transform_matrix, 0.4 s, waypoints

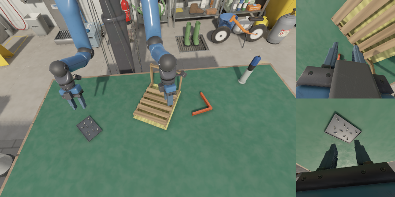R 497 -300 157, 34 0 -94, 20 98 8, 44. L 606 175 165, 21 0 -98, -98 -1 -21, 38. Base. Camera 1011 0 802, -57 9 -81, 25 97 -6
right matrix: -0.918 0.204 0.341 0.497 0.218 0.976 0.004 -0.300 -0.332 0.078 -0.940 0.157; gripper: 0.044
left matrix: 0.007 -0.978 0.210 0.606 -1.000 -0.008 -0.002 0.175 0.003 -0.210 -0.978 0.165; gripper: 0.038
base: 0.000 0.000 0.000

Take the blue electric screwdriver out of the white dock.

right matrix: -0.917 0.205 0.342 0.497 0.219 0.976 0.004 -0.300 -0.333 0.078 -0.940 0.157
left matrix: 0.449 -0.824 0.345 0.577 -0.878 -0.479 -0.001 0.219 0.166 -0.302 -0.939 0.206
